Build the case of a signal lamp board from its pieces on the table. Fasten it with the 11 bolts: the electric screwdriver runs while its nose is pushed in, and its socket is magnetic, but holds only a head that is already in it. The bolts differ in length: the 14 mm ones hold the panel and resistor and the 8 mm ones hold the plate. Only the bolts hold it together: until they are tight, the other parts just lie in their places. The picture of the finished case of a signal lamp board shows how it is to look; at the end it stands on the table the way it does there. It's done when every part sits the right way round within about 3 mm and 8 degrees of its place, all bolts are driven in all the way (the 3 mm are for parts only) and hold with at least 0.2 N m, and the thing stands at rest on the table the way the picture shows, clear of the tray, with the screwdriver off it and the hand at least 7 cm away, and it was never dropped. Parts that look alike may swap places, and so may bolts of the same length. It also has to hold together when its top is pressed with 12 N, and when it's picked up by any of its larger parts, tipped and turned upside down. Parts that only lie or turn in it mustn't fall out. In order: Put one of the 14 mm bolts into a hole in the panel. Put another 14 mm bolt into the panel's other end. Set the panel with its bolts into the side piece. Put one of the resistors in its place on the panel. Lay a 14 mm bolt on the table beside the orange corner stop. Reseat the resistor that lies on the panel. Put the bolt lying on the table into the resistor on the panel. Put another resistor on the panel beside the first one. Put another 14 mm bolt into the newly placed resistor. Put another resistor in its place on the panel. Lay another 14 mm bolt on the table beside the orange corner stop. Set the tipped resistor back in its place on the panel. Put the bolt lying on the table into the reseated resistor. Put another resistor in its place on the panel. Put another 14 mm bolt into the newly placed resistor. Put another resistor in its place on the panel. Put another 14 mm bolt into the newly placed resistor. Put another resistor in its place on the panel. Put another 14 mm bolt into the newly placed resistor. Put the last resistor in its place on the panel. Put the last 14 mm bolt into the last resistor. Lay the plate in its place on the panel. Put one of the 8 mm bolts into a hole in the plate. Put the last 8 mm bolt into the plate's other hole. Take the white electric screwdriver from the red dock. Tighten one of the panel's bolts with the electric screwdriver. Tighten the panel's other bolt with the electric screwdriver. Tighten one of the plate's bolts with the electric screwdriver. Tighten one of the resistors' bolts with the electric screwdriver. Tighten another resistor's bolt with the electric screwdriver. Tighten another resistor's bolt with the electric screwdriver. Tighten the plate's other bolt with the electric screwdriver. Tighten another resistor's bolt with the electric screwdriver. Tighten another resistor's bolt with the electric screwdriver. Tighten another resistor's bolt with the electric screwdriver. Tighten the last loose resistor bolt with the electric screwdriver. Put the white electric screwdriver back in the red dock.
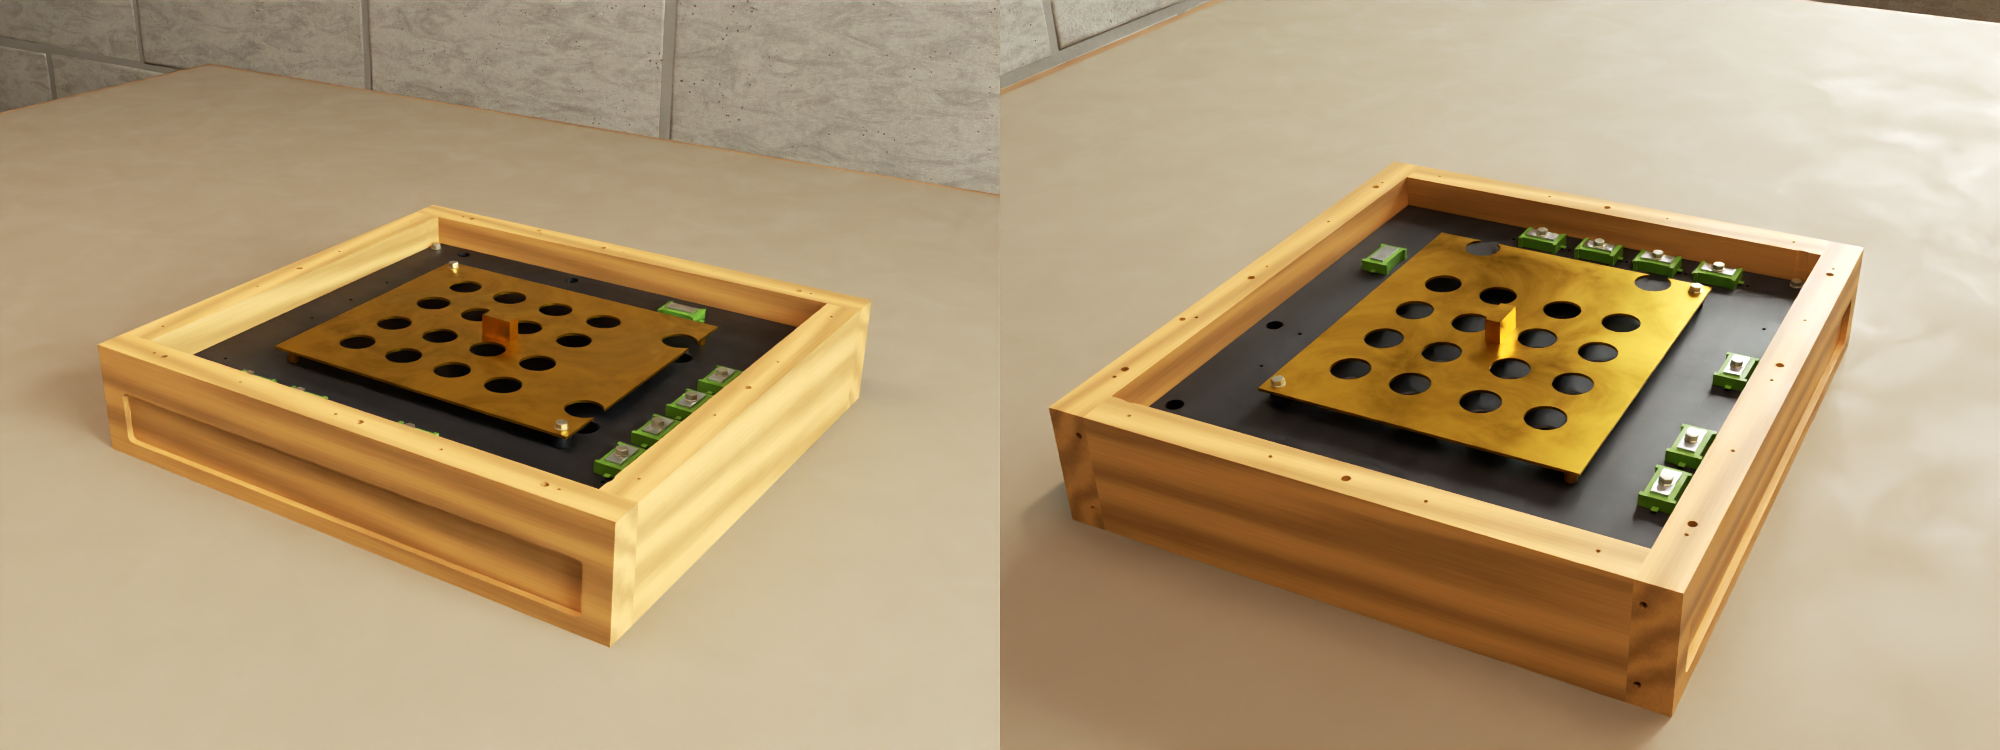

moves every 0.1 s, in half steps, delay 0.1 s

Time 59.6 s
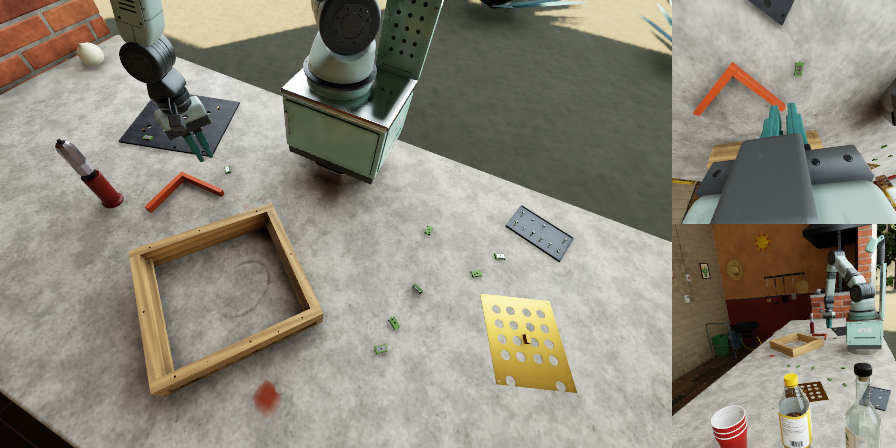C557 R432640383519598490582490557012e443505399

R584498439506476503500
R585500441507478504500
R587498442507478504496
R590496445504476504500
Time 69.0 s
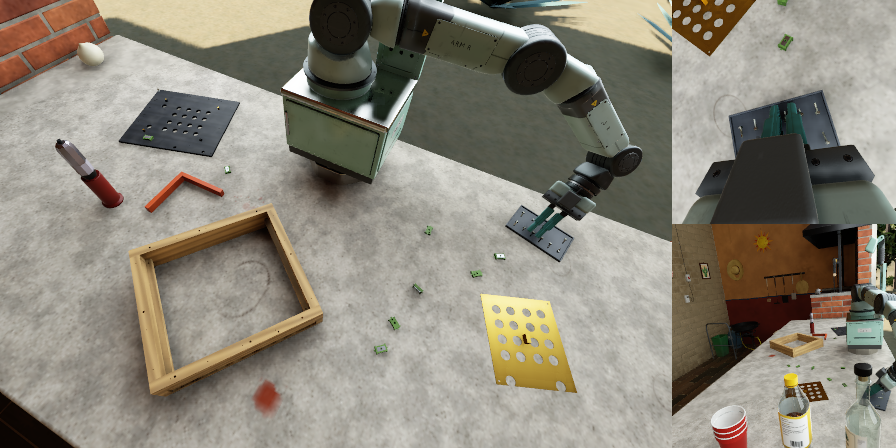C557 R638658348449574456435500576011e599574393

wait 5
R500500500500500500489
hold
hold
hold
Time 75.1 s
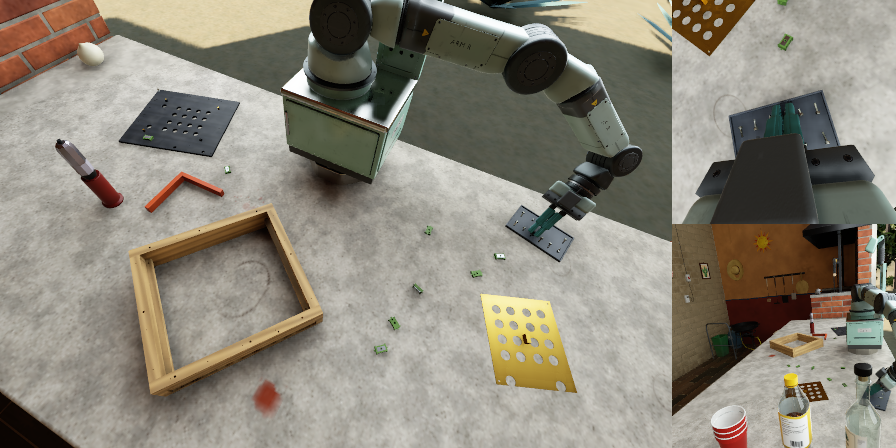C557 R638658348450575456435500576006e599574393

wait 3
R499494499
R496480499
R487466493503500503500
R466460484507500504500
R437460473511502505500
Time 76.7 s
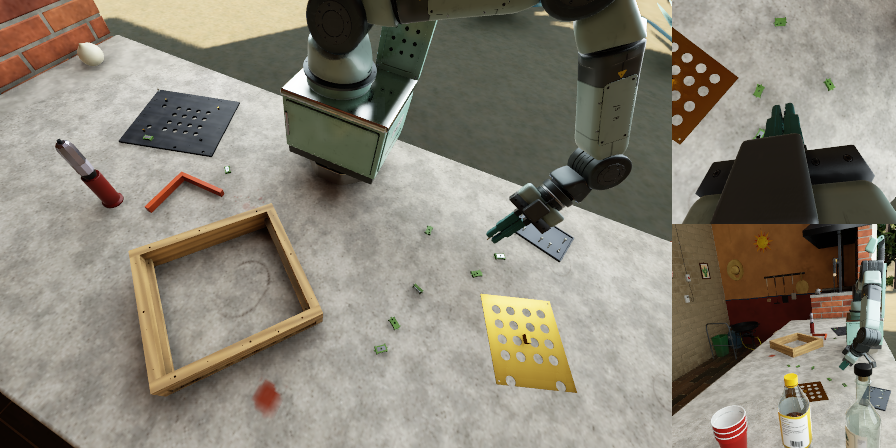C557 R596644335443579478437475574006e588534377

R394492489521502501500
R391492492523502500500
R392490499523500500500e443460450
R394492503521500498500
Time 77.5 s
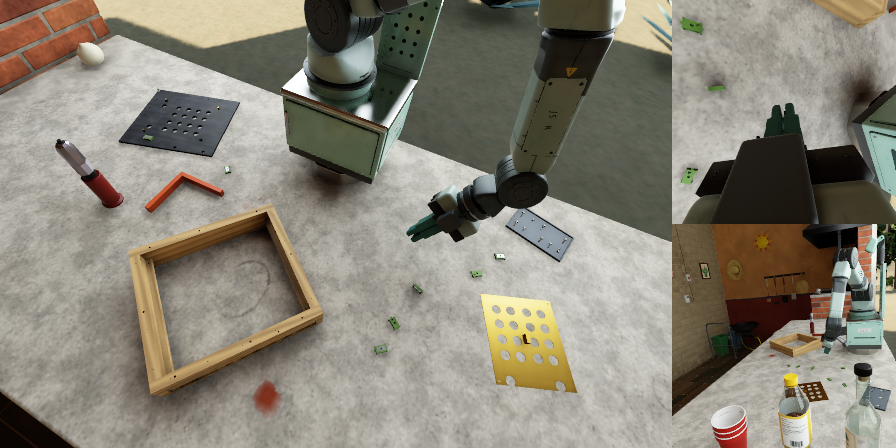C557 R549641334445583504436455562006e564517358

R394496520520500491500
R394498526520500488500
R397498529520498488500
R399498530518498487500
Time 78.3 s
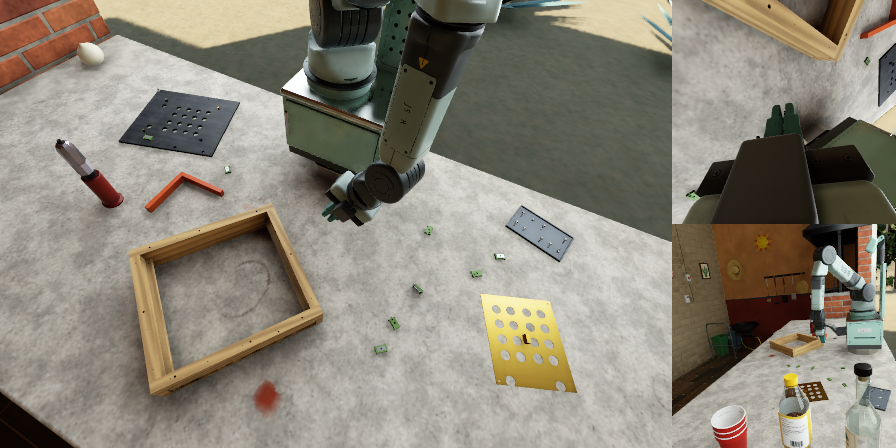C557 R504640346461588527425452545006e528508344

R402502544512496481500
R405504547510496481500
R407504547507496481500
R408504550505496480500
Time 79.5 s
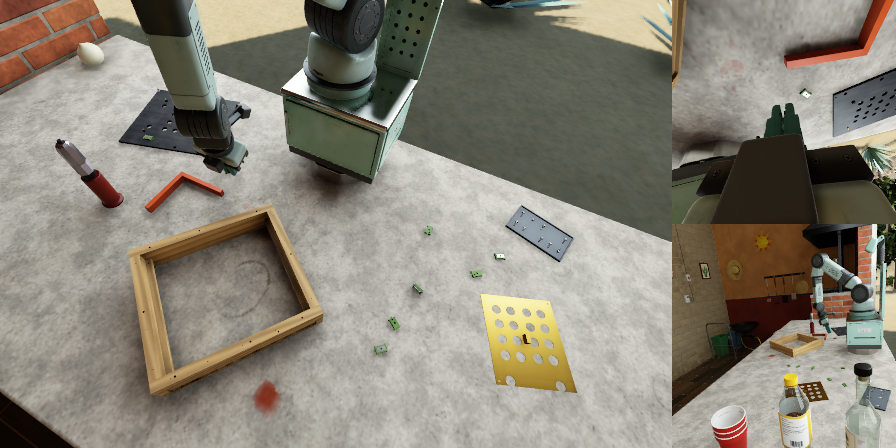C557 R444644381496594535406485530006e456509365

R425518572496494487500
R433522572494494489500
R445528563494496492500
R460528547496498496500
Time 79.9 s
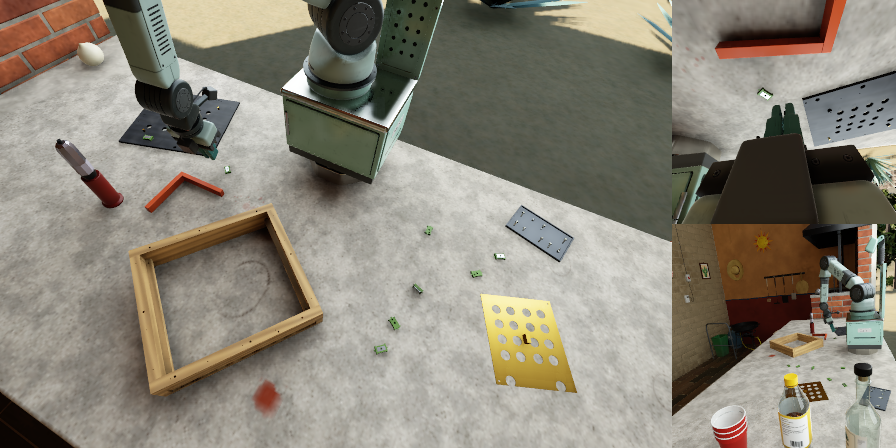C557 R428648397505595531404496527006e440513387

R476522530497498497500
R488516516499498499500
R493510507
R494504503
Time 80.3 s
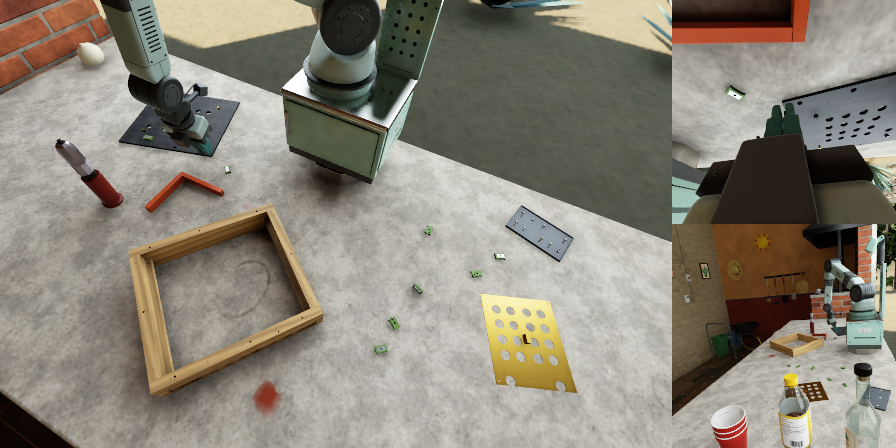C557 R422654404507596528403500525006e434518395

hold
hold
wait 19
R501502501
R501504504
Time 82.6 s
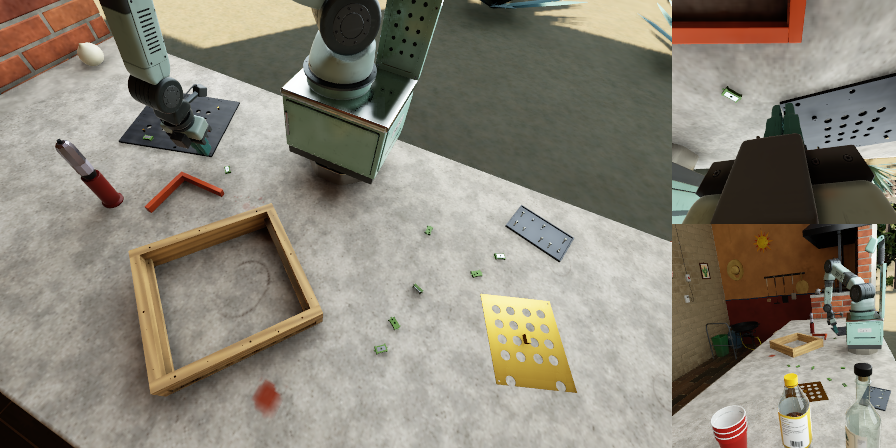C557 R421654405507596529403499525006e433519395

R503506506
R502508507e494508509
R502508507
R502508507
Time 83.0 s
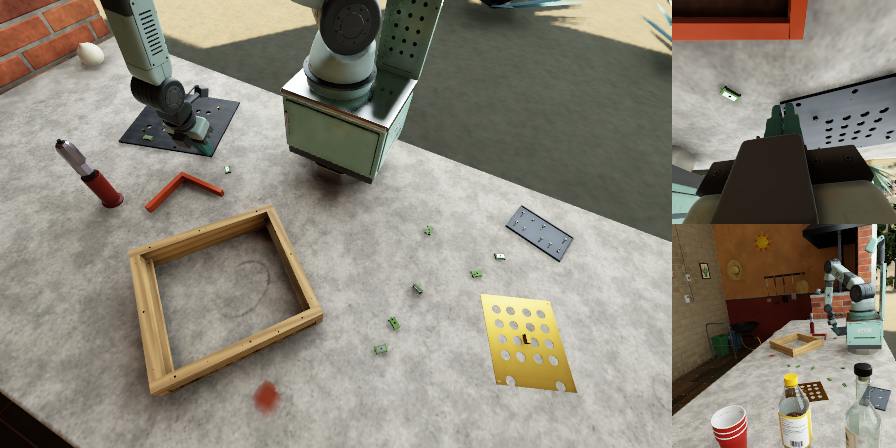C557 R422655406507596529403500525006e433519396

R501508504
R501508501
R500508500
R500506500
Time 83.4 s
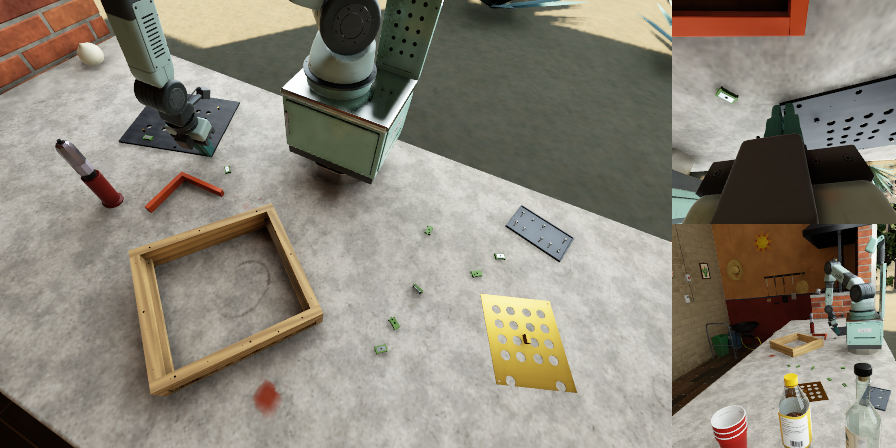C557 R422657407507596528403500525006e432521395

R500504500
hold
R500502503
hold
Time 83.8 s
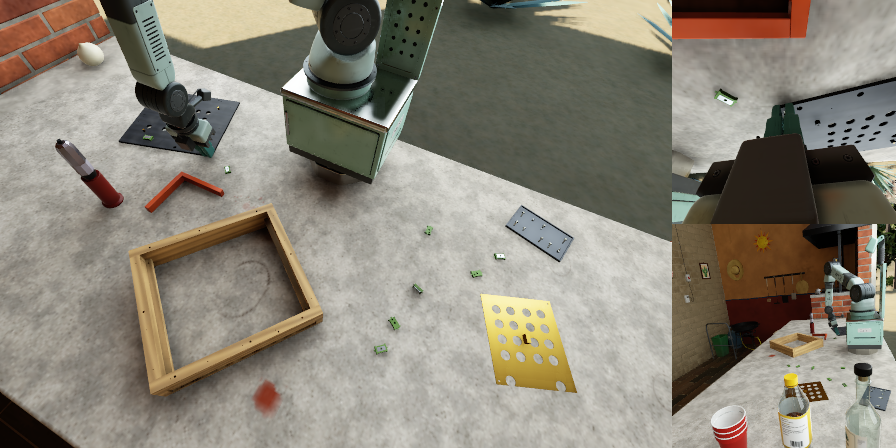C557 R422658407507596528403500525006e431522395

R500502503
R500502503
R500502503501500499500
R500502503510500496500
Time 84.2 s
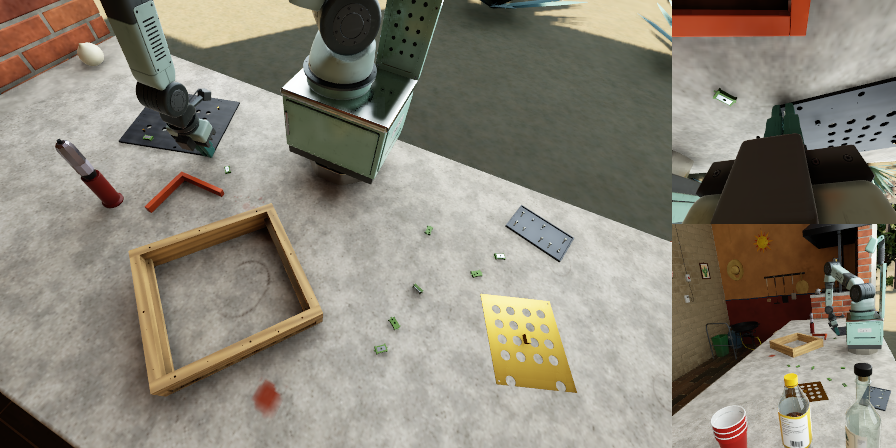C557 R422658407507596528403500525006e431522395

R501502501515500495500
R500502500514500497500
R499502499510500498500
R500502497
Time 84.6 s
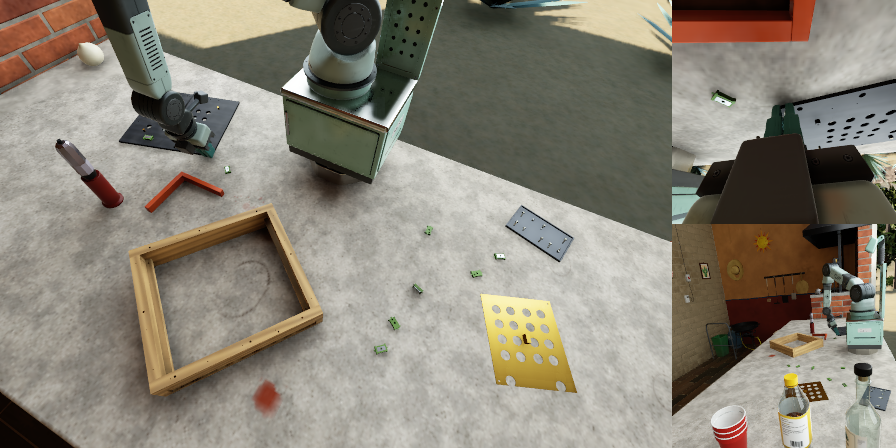C557 R422659407510592537403500525006e431524392

hold
R499502499
hold
hold
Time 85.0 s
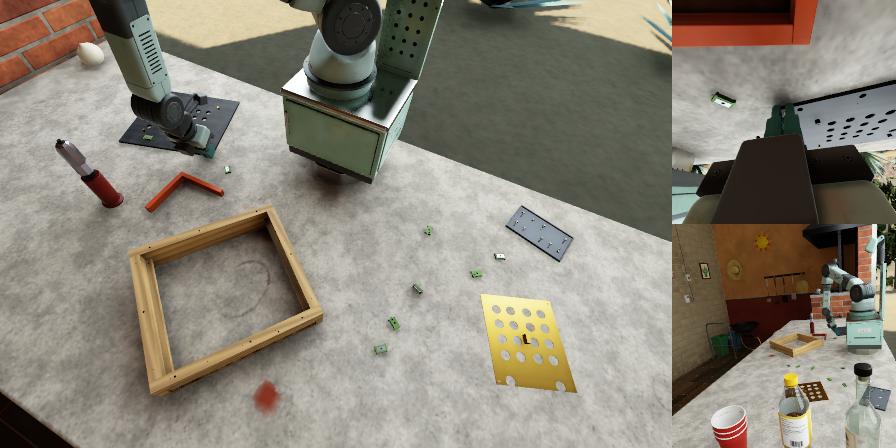C557 R422659407510592539403500525006e431525391

hold
hold
hold
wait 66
R499502499499500501514
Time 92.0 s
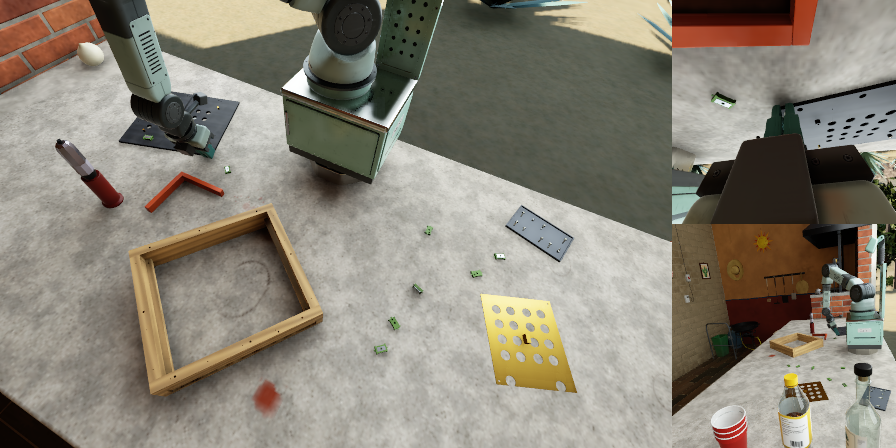C557 R422659407510592538403500525006e431525391

R499502499499500501506
hold
hold
R501498501
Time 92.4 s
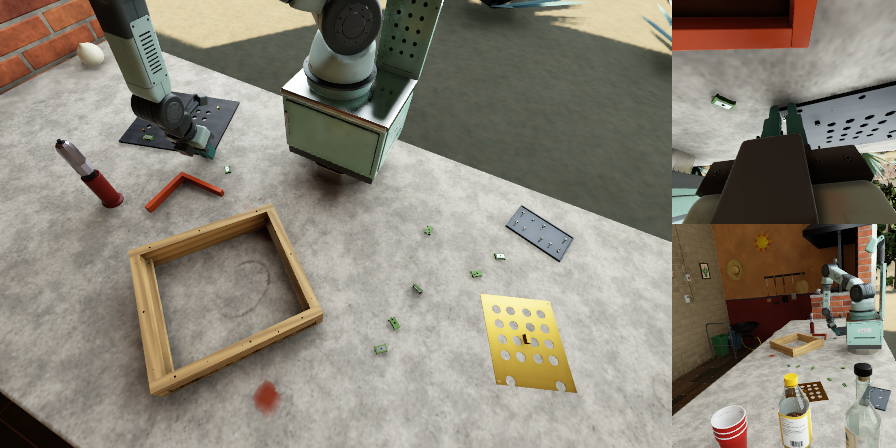C557 R422659407510592538403500525012e431525391

hold
R500496500
R500488497
R497472494
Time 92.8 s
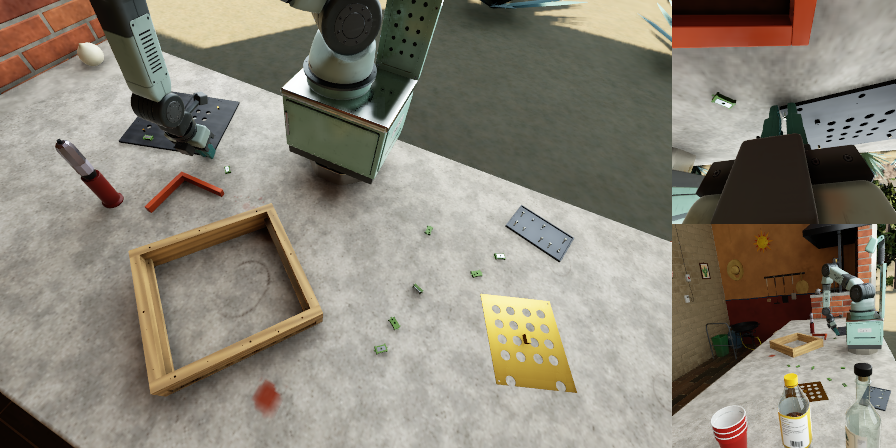C557 R422659407509592538403500525012e431525391

R491456494499504501500
R480450498497516506504
R461456509495536514500
R442468517490552519508
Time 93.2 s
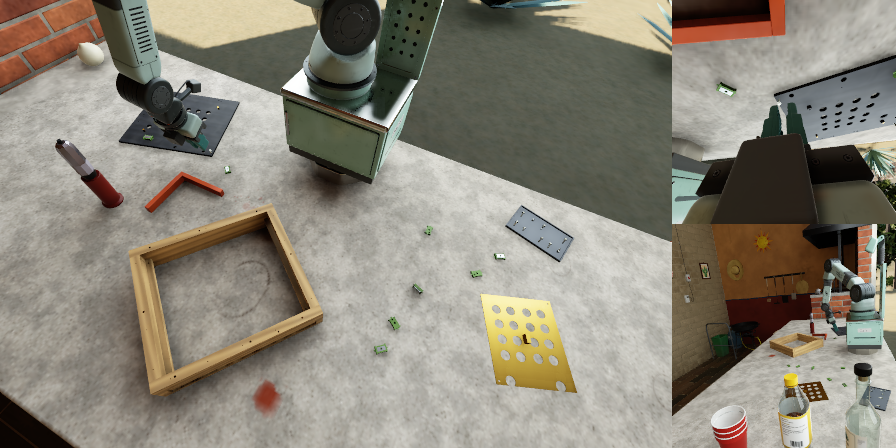C557 R418649406509593536406497534015e434518395

R435480521488558521500
R435488521488558521503
R434494520489558520500
R432498521489560517504
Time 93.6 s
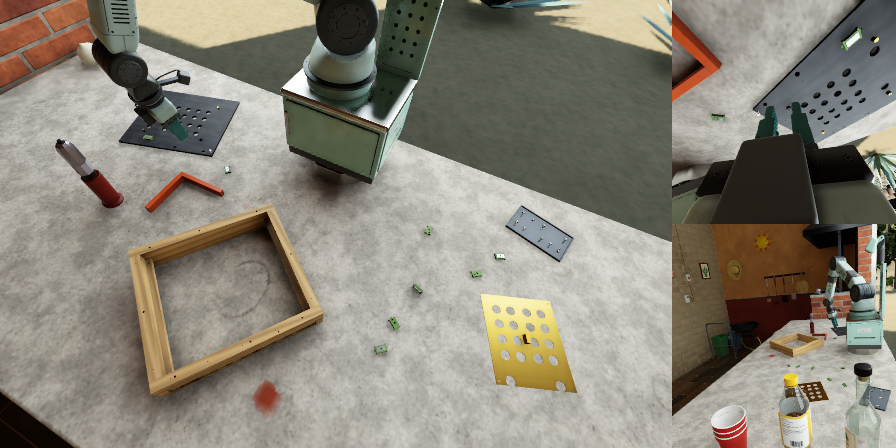C557 R404645411507597524431488571023e434514405

R434502522488560516500
R434506522486562514500
R435510521487560513500
R435514521487558513500
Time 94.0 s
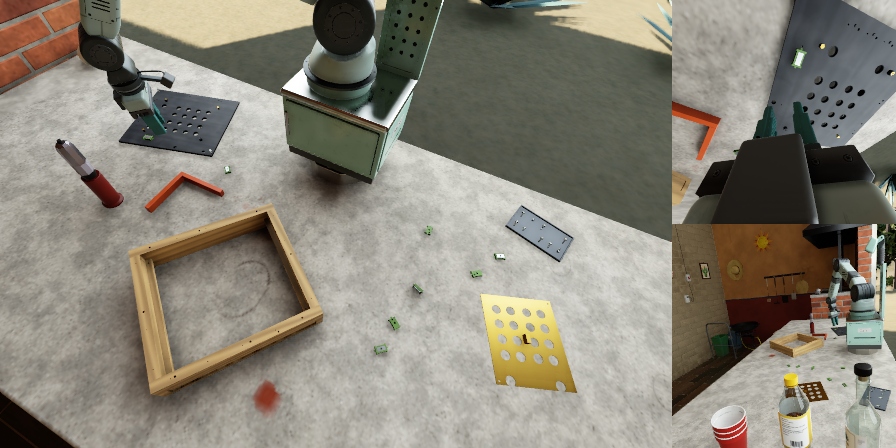C557 R390646415505599512472490596027e432518414

R438524521487556510500
R448530516489546509504
R468528510492530506500
R483522506497514503500
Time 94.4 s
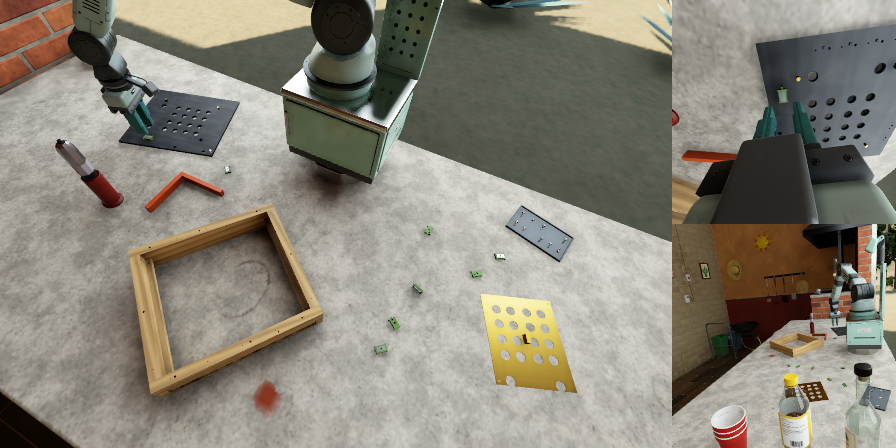C557 R377651420500600502510498599029e427527421

R493514502499506501497
R497508500
hold
hold
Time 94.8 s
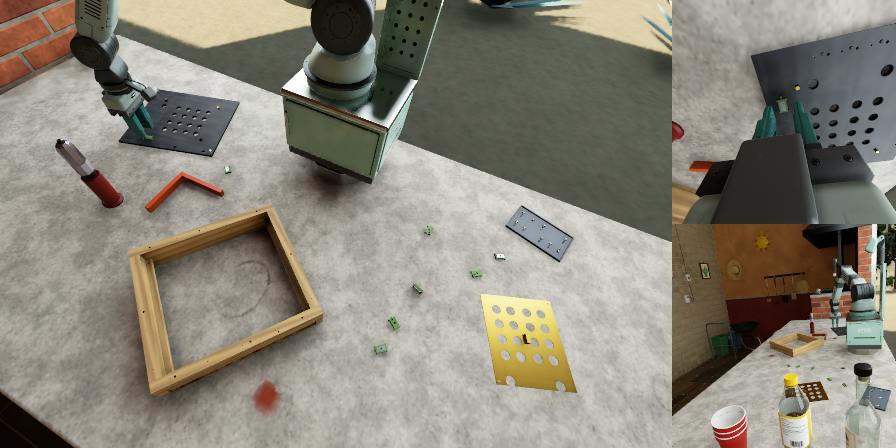C557 R376654420500600501515499599028e426530422

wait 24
R500500500500500500503
R500504500
R501510499500500500494
R500512497
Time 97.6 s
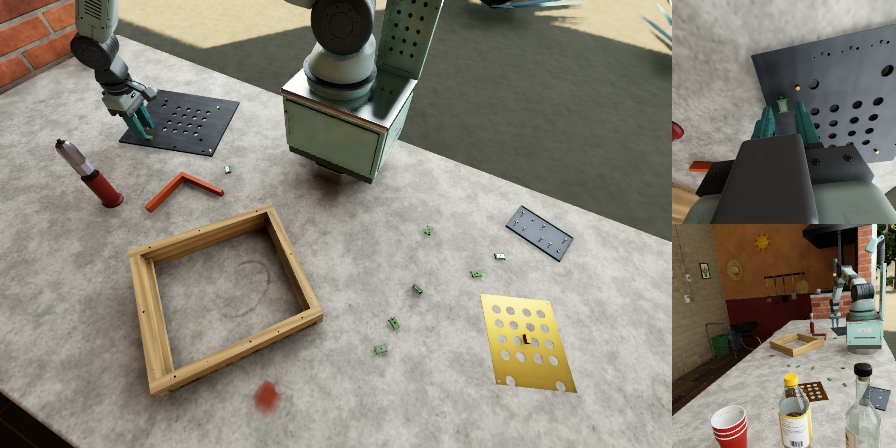C557 R376654420500600501515499599031e426531422

R500510497499498499495
R501510499
R501512499e497508509
R500510500
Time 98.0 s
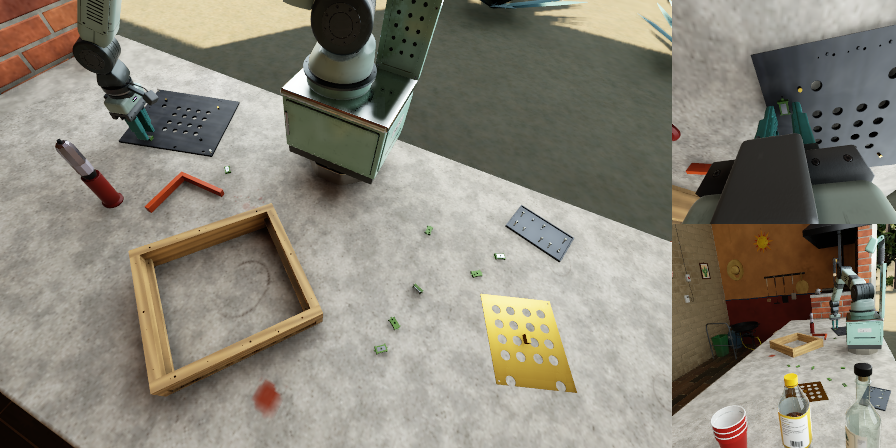C557 R376656420500600500514500599024e425533423

R500510500
R500508500
R500506500
R501506501
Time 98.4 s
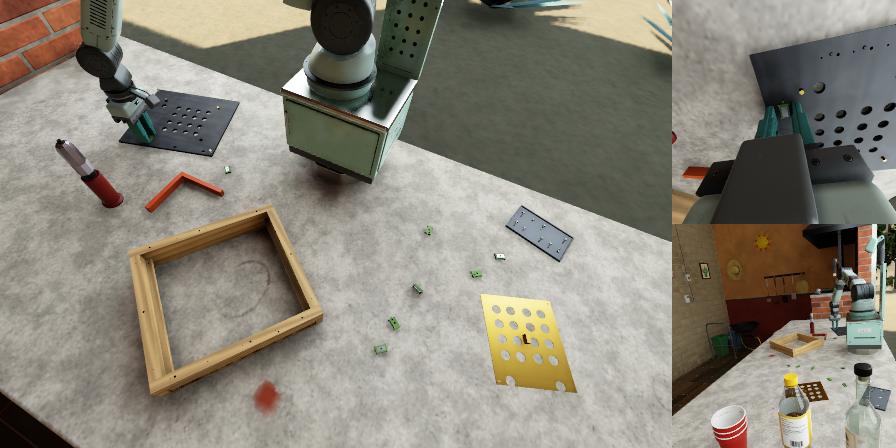C557 R376658419500600500514500599024e424534423

R500506500
R500506500
R500504500
R500500500
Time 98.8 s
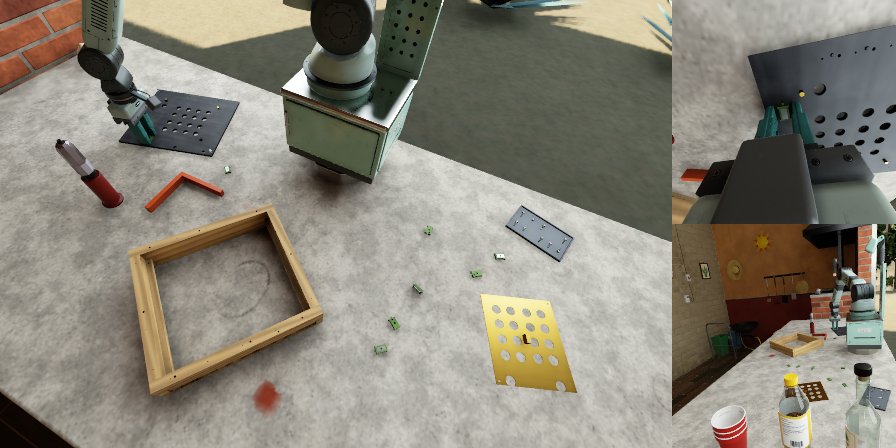C557 R376660420500600500514500599024e424535423

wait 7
R500500500500500500476
hold
hold
hold
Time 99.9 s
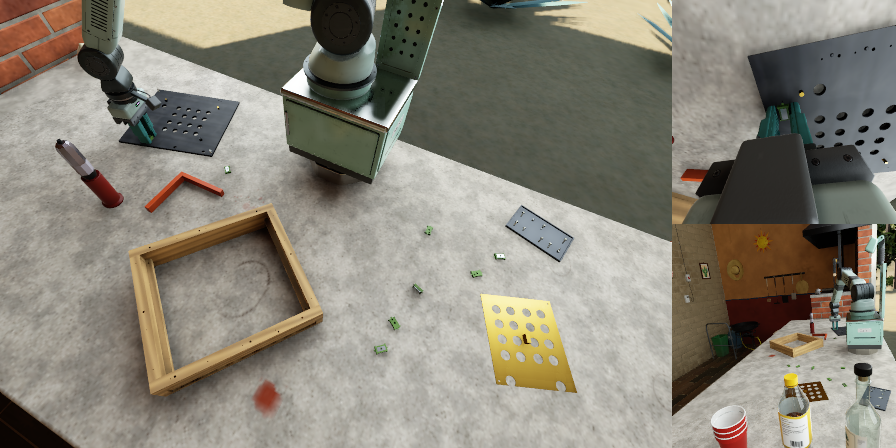C557 R376660420500600500514500599015e424535423

hold
hold
hold
hold
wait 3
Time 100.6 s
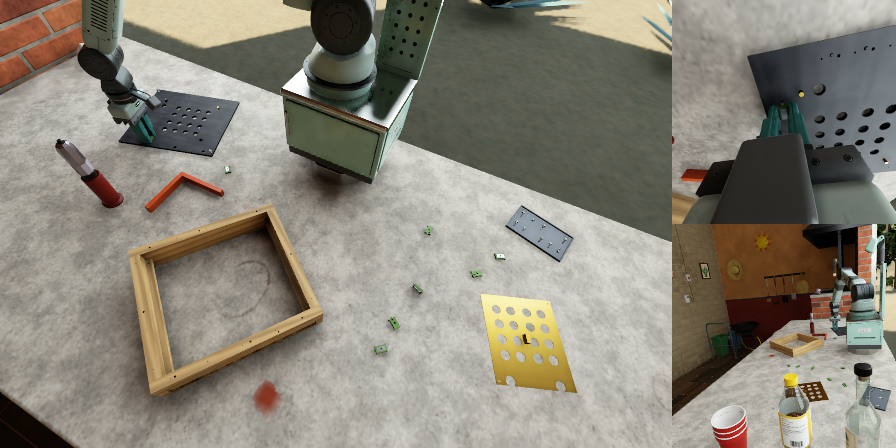C557 R376660420500600500514500599015e424535423

R500496500
R500490500
R499484501
R500478500
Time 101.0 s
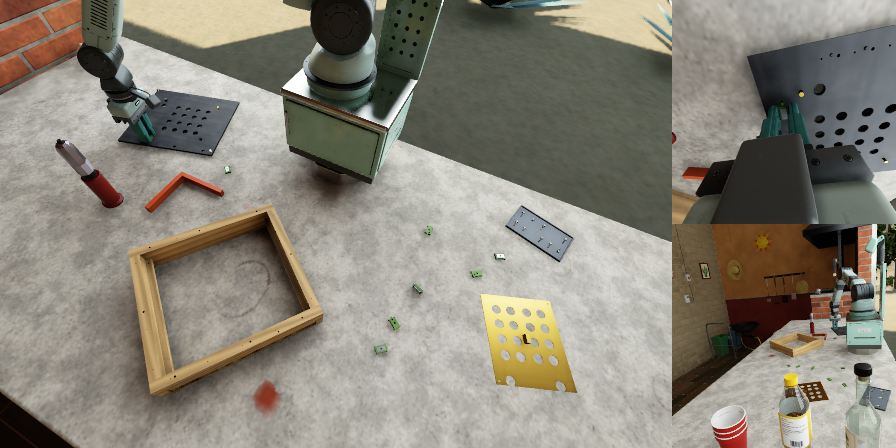C557 R376658420500600500514500599015e424534424

R500474500
R501474501
R501482501
hold
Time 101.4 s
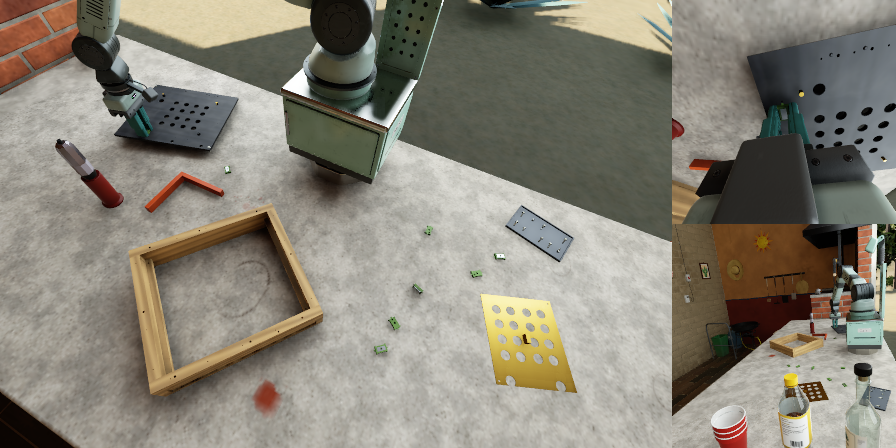C557 R376653420500600499514501599015e426531424

hold
R500498500504500499500
hold
hold
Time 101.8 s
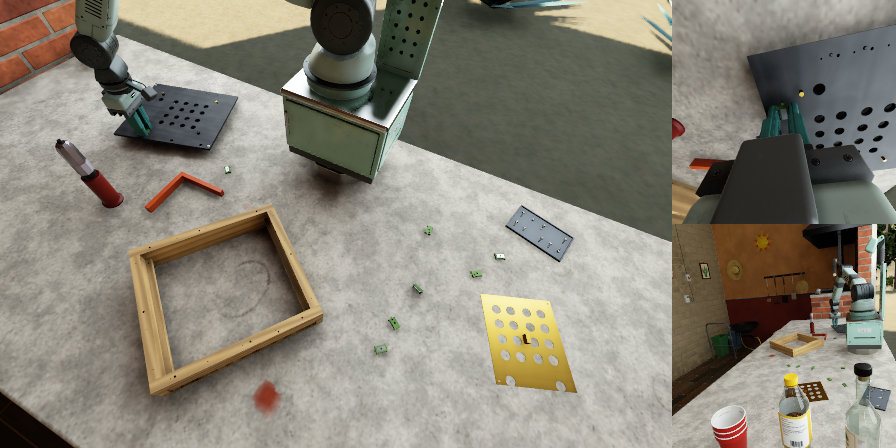C557 R376653419500600500514500599015e426530423

hold
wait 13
R503490497
R507476493
R517462480501498499500
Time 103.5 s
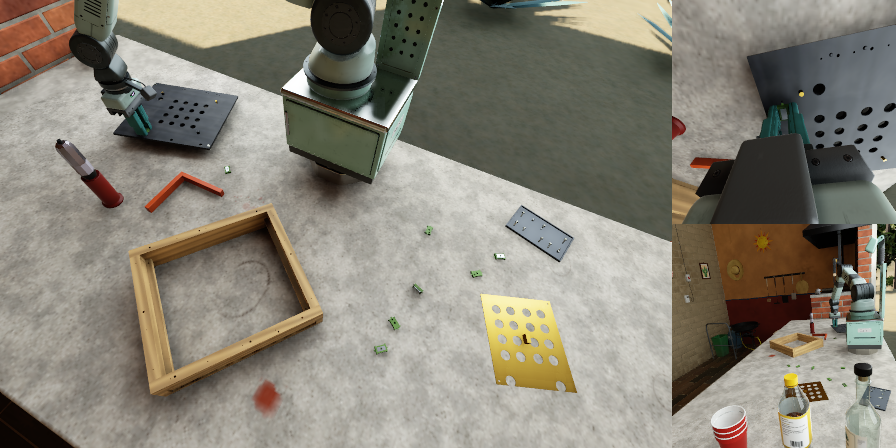C557 R377652419500600500514500599015e426529423

R526454467501494499500
R536456454501492499500
R541464446501492499500
R544470443501492499500
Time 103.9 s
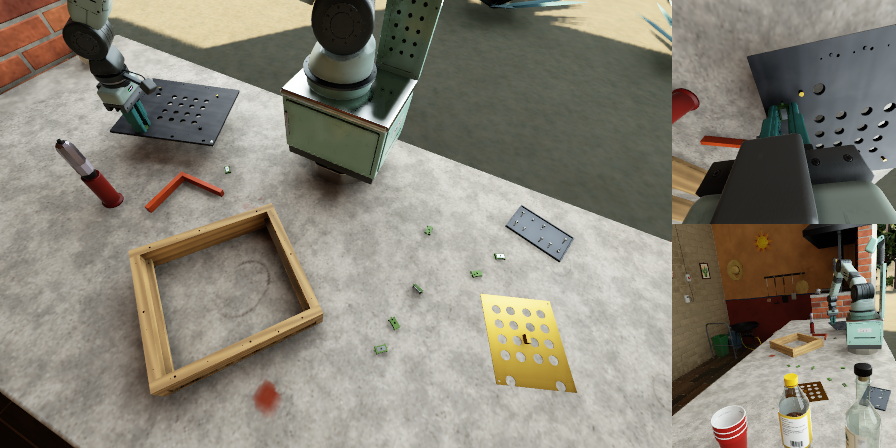C557 R383643411500600500510500600015e431520419

R543472438503490497500
R543476438503490497500
R544480437501490499500
R543482436501492499500
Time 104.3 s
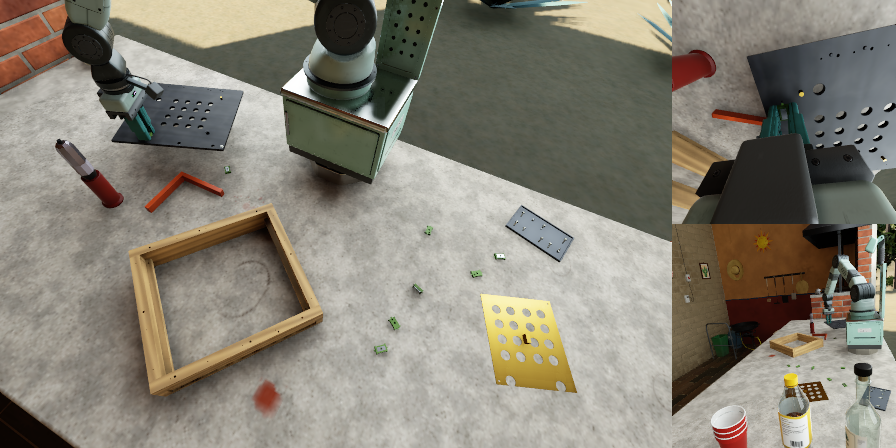C557 R392637397500600501503499600015e436512410

R541484434501492499500
R543486433501490499500
R540488433501490499500
R537490433503490497500
